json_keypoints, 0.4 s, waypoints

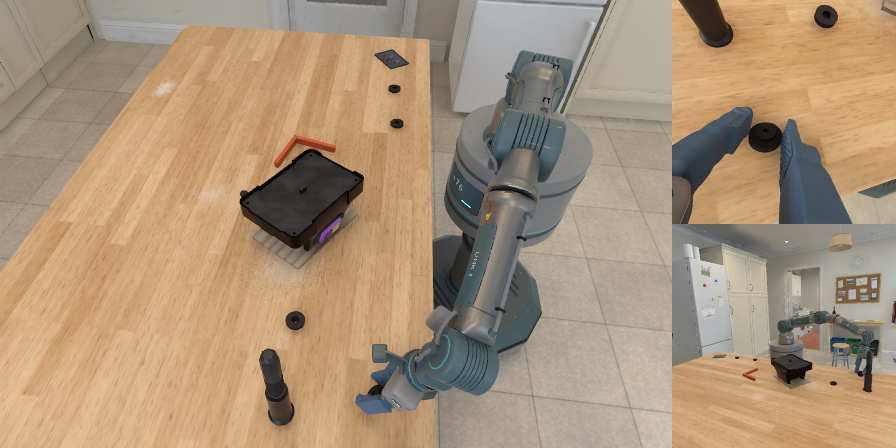R 638 432 31, 26 -38 -89, -84 -54 -1, 40. Base. Camera 847 727 858, -26 -62 -74, -92 38 0
{"arm": {"points": [607.2, 477.8, 137.1, 663.2, 447.8, 31.1, 613.3, 415.4, 30.6]}, "base": [0.0, 0.0, 0.000]}

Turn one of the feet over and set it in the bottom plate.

{"arm": {"points": [626.7, 451.2, 147.1, 662.8, 444.1, 29.4, 611.9, 418.3, 29.2]}}
